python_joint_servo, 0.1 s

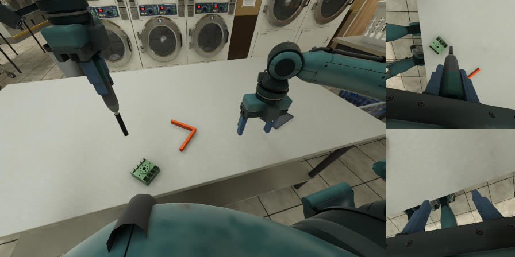R joints 94 75 -88 127 94 -94 -117, 350 -299 163, 1 0 -100, -19 -98 0, 78. L joints 111 24 -86 84 -70 104 139, 465 80 320, -1 -2 -100, 97 -25 0, 29. Torso joints 324. Base. Head -17 46. Camera 106 -24 493, 66 -21 -72, -30 -95 0
right.servo_j([1.643, 1.310, -1.532, 2.216, 1.648, -1.643, -2.047])
right.gripper.move(0.078)
left.servo_j([1.943, 0.412, -1.494, 1.468, -1.226, 1.808, 2.430])
left.gripper.move(0.029)
torso.move(0.324)
base.move(0.000, 0.000, 0.000)
head.move(-0.305, 0.801)

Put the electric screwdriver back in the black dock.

right.servo_j([1.643, 1.312, -1.532, 2.216, 1.648, -1.642, -2.050])
left.servo_j([1.945, 0.409, -1.494, 1.467, -1.226, 1.811, 2.431])
left.gripper.move(0.000)
base.move(0.003, 0.020, -0.035)
